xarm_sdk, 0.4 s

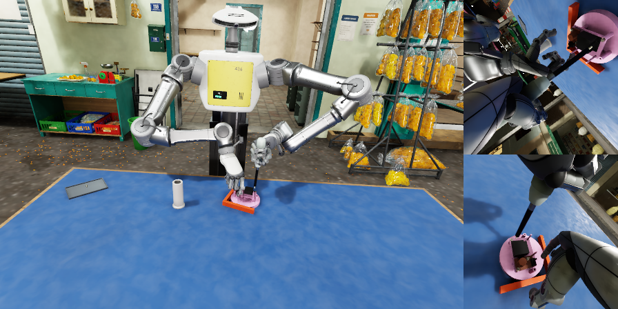R 502 47 54, -12 -7 -99, 86 50 -13, 43, tips 12 10 131, 17 92 132, 7 47 80, -11 43 71. L 552 153 205, 99 8 -11, -7 99 11, 0, tips 19 -52 132, 17 -65 134, 7 -41 78, -10 -37 73. Base. Camera 1391 39 628, -90 -1 -43, -3 100 5
right.set_servo_cartesian([501.6, 47.2, 53.8, -172.4, -0.1, 120.1])
right.set_gripper_position(355)
right.move_thumb(12.2, 9.9, 130.9)
right.move_index(16.5, 91.6, 132.2)
right.move_middle(6.6, 47.1, 79.9)
right.move_ring(-10.6, 43.5, 71.1)
left.set_servo_cartesian([551.6, 152.5, 204.9, 135.6, 81.1, 139.7])
left.set_gripper_position(0)
left.move_thumb(18.8, -51.5, 132.5)
left.move_index(17.0, -65.5, 133.8)
left.move_middle(6.7, -40.9, 77.9)
left.move_ring(-9.8, -37.3, 73.4)
base.move(0.0, 0.0, 0.0)

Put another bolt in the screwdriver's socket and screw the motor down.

right.set_gripper_position(357)
right.move_thumb(12.4, 9.8, 130.9)
right.move_middle(6.6, 47.1, 80.0)
right.move_ring(-10.6, 43.5, 71.2)
left.set_servo_cartesian([552.0, 151.1, 197.7, 136.8, 80.9, 141.0])
left.set_gripper_position(4)
left.move_thumb(17.9, -53.6, 131.8)
left.move_index(17.1, -63.9, 133.4)
left.move_middle(6.6, -43.0, 75.4)
left.move_ring(-10.2, -40.7, 67.0)
